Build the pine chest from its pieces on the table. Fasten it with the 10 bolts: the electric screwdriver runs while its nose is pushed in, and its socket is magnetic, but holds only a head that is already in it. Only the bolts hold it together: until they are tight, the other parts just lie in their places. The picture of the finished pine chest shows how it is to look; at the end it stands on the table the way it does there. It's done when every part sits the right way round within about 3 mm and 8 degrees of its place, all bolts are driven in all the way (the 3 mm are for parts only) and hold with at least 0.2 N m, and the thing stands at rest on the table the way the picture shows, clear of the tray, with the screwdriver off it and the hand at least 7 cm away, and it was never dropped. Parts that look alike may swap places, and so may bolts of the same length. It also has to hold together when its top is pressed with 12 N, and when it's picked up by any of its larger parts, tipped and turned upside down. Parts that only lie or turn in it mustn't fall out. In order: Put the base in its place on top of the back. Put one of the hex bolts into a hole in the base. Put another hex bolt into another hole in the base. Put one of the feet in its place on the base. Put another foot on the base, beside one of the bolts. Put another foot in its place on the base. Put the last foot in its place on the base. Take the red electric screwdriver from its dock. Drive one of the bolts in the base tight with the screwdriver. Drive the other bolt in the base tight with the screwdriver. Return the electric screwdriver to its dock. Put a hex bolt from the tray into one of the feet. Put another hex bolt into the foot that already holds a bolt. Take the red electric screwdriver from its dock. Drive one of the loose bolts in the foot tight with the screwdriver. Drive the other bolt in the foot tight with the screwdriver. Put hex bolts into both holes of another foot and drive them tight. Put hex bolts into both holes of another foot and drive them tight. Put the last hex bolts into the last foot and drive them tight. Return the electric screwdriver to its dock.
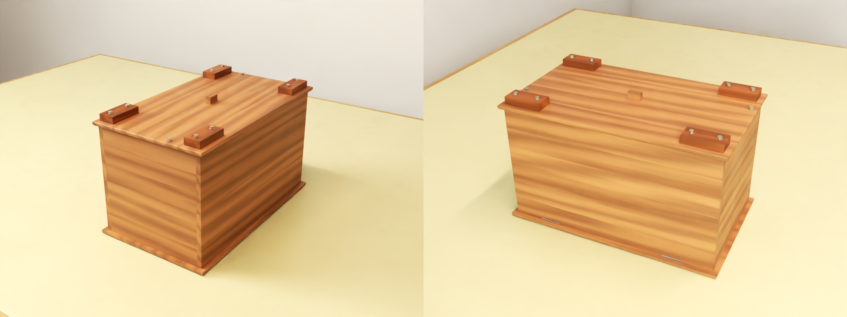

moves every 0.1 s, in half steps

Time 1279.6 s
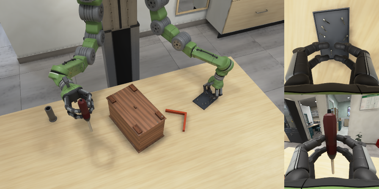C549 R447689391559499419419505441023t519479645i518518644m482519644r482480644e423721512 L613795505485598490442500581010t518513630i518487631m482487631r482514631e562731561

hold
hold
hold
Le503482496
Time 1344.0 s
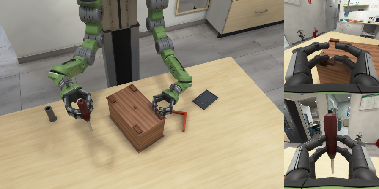C549 R447690391559499419419505442018t519482644i518516644m482517644r482483644e423722512 L524748438437507422422500563012t518514630i518487630m482486630r482514631e536739559

R480506523498510500500i499469483m499470485r499531484 L516482511500498500500
R466516533498516500500i499469483m499470485r499531484 L532474517500494500500
R449522540500520500500i499469483m499470485r499531484 L551474523502488498500
R431528539500522500500i499469483m499470485r499531484 L573474526503482496500
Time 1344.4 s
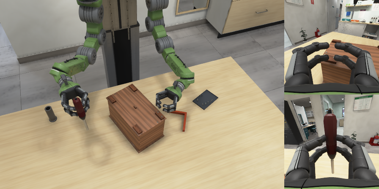C549 R440693397550499413413505450018t519482644i518516644m482517644r482483644e423727520 L531744441441508420420500559012t518514630i518487630m482486630r482514631e537738562

R418530529498522500500i499469483m499470485r499531484 L589478527505480497500
R412536516498520500500i499469483m499470485r499531484 L599486524504480499500
R408538507500518500500i499469483m499470485r499531484 L602494521504482499500
R406536507500518500500i499469483m499470485r499531484 L603500517504484499500
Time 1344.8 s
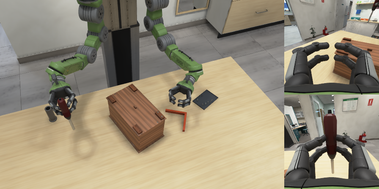C549 R424700401538499408408505462018t519482644i518516644m482517644r482483644e420732527 L548741445451511413413500549012t518514630i518487630m482486630r482514631e540737565

R407532513498518500500i499469483m499470485r499531484 L601504516505484497500
R407532521498516500500i499469483m499470485r499531484 L600506518505484497500
R408530530500514500500i499469483m499470485r499531484 L602504523502484498500
R409530536500514500500i499469483m499470485r499531484 L601504525502484498500
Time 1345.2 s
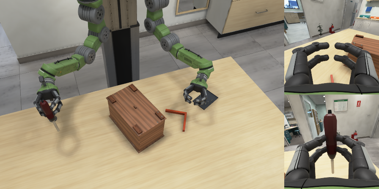C549 R404707403527498404404505473018t519482644i518516644m482517644r482483644e417735531 L569742448461515409408500539012t518514630i518487630m482486630r482514631e547736565

R418530543500514500500i499469483m499470485r499531484 L599504524504484499500
R428528555500514500500i499469483m499470484r499531484 L602504523504484499500
R442524570498514500500i499469483m499470484r499531484 L604504521504486499500
R454524582498512500500i499469483m499470485r499531484 L604506521504484499500
